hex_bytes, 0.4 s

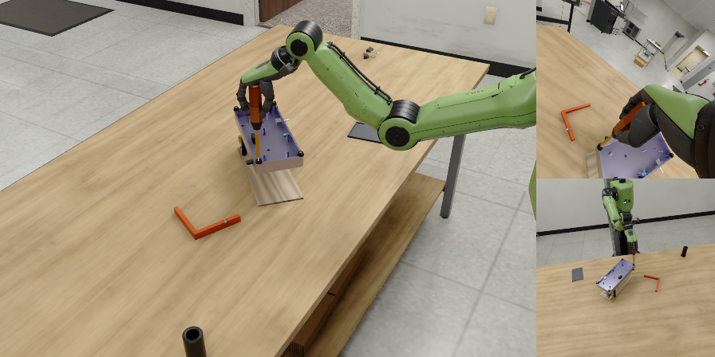R -52 641 1178, -7 100 2, -89 -7 44, 21, tips 15 30 124, 24 64 125, 6 67 125, -10 43 56. Base. Camera 937, -2 58 81, 100 4 0

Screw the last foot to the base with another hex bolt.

7F58007E3800800800F0B800800800800800800800800800800800800800800800
